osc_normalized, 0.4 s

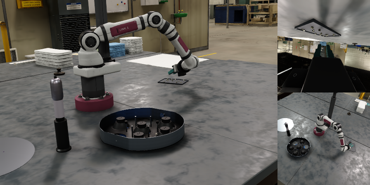R -12 525 60, -86 35 -38, -38 -92 0, 17. Camera 1169 -741 435, -73 63 -27, 66 75 -5

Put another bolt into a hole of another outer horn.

[-0.005, 0.006, -0.003, 0.030, -0.090, 0.055, 0.67]
